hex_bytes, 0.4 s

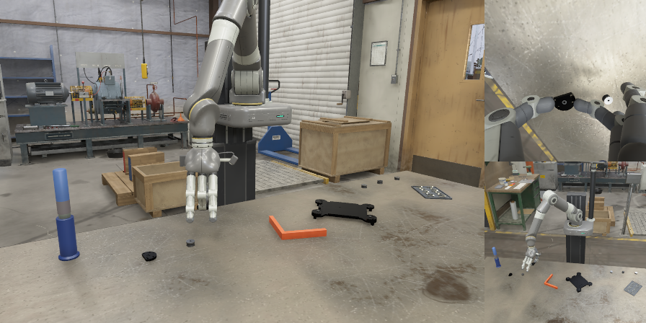R -113 359 987, 0 100 -6, 6 -6 -100, 31, tips 0 -30 158, 30 106 171, 0 25 160, -30 106 171. Base. Camera 426, 0 22 98, 100 0 0

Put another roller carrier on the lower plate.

C6874A75D7F7832327E45800800800800800800800800800800800800800800800
